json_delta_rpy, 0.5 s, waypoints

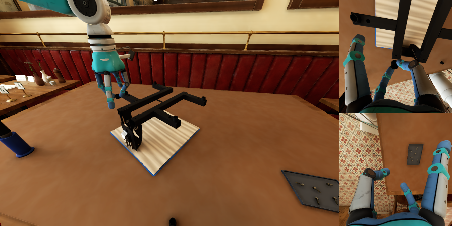R 351 -295 1071, 0 1 -100, 87 -49 -1, 36, tips 0 -25 123, 95 0 110, 0 25 123, -93 0 112. L 378 356 974, 0 0 -100, 64 -77 0, 11, tips 0 12 124, 81 0 119, 0 -12 124, -81 0 119. Base. Head 28 34. Camera 154 41 1132, 73 39 -56, 47 -88 0

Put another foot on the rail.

{"right": {"position": {"x": -0.6, "y": 0.2, "z": 1.0}, "grip": 0.28, "thumb": {"thumb_x": 0.0, "thumb_y": 0.3, "thumb_z": 0.0}, "index": {"index_x": 0.9, "index_y": 0.0, "index_z": -0.7}, "middle": {"middle_x": 0.0, "middle_y": 0.1, "middle_z": 0.0}, "ring": {"ring_x": -3.3, "ring_y": 0.0, "ring_z": -3.3}}, "left": {"position": {"x": -2.6, "y": -3.6, "z": -34.0}, "rotation": {"roll": 0.2, "pitch": 0.1, "yaw": 0.1}, "grip": 0.00, "thumb": {"thumb_x": 0.0, "thumb_y": -6.7, "thumb_z": -3.2}, "index": {"index_x": -0.2, "index_y": 0.0, "index_z": 0.6}, "middle": {"middle_x": 0.0, "middle_y": 10.1, "middle_z": -4.5}, "ring": {"ring_x": -0.2, "ring_y": 0.0, "ring_z": -0.4}}}
